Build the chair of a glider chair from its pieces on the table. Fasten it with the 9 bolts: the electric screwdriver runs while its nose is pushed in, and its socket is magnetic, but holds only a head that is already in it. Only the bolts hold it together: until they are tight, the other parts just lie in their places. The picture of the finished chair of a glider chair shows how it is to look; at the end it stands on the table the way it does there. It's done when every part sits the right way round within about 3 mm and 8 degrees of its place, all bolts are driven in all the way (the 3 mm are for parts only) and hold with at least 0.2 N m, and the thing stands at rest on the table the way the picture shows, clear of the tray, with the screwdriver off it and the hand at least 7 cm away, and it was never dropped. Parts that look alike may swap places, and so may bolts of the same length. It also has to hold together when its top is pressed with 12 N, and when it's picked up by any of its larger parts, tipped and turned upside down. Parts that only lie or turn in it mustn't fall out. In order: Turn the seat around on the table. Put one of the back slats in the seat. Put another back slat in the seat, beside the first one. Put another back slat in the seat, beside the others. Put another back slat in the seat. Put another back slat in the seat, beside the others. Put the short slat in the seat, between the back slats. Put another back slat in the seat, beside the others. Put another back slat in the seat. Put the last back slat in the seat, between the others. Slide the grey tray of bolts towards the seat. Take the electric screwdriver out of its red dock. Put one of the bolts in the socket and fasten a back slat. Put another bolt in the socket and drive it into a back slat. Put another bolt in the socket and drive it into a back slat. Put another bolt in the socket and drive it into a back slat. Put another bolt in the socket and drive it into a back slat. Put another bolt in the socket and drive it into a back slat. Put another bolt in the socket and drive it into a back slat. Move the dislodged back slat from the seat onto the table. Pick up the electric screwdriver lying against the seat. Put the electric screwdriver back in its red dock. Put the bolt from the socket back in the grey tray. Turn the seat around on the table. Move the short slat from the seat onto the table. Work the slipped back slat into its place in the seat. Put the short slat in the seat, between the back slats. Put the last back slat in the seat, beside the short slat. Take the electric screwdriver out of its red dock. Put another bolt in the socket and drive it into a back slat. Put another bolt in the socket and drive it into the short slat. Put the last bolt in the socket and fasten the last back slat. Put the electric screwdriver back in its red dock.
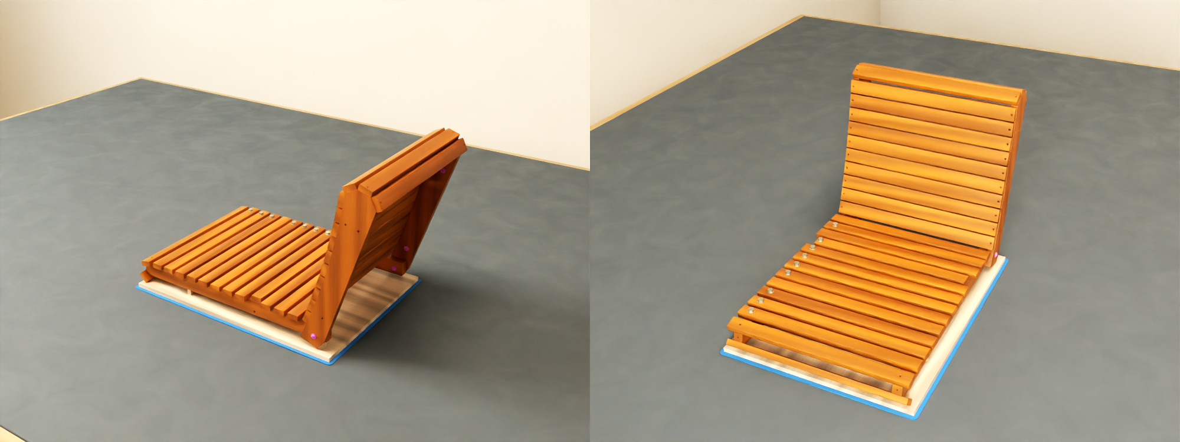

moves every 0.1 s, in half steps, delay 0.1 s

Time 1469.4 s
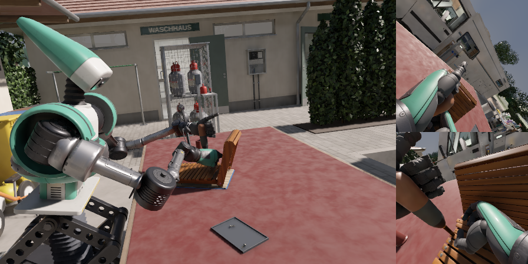C513 R508603546505557582600500494013t517527606i518567608m507543575r490540566l478539559e465579424 L512565539529498404404499471000t566405579i523453556m505453558r487452560l471454565e393589578

Lm500499497r500500498
L499506487
L501504491m500499497
L503502492r500500498
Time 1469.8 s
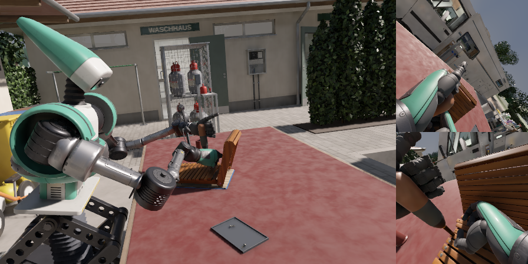C513 R508603546505557582600500494013t517527606i518567608m507543575r490540566l478539559e465579424 L512565539529498404404499471000t565405579i523453556m505453558r487453560l471454565e393589578

L505500496
L506500499m500499497r500499498l500500499
L504498501
L504498501r500499498
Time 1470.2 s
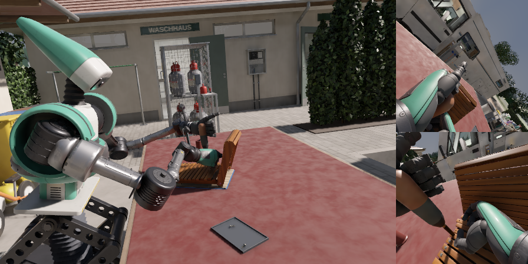C513 R508603546505557582600500494013t517527606i518567608m507543575r490540566l478539559e465579424 L513564540529497404404498471000t565405579i523453556m505454556r487453559l471454564e393588578

Ll500500499
Lm500498497r500499498
hold
Lr500499498l500500499
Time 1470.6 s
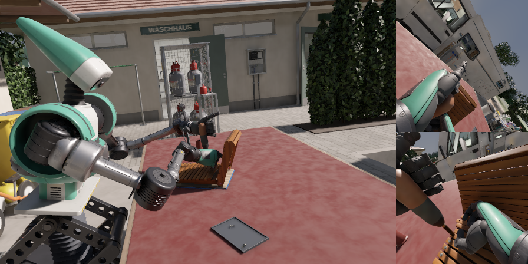C513 R508603546505557582600500494013t517527606i518567608m507543575r490540566l478539559e465579424 L513564540530497405405498470000t565404579i523453556m505454556r488454558l471454563e394588578

Lm500498497
Lr500499498
Ll499500499
Lm500498497r500499498
